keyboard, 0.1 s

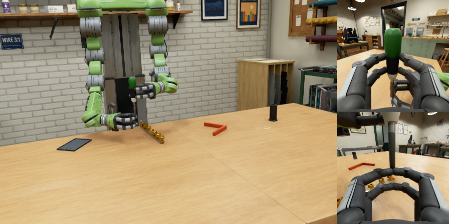R -169 382 1334, 94 0 -33, -33 0 -94, 0, tips 18 -6 130, 18 6 130, -18 5 130, -18 -5 130. L -170 243 1340, -66 -2 -75, -75 2 66, 21, tips 19 18 145, 18 -19 145, -18 -19 145, -18 19 145. Base. Camera 1242, -1 25 97, 100 5 0

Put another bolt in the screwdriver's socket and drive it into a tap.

R> f1 thumb 0 -2 2 index 0 2 3 middle 0 2 2 ring 0 -2 2 L> x15
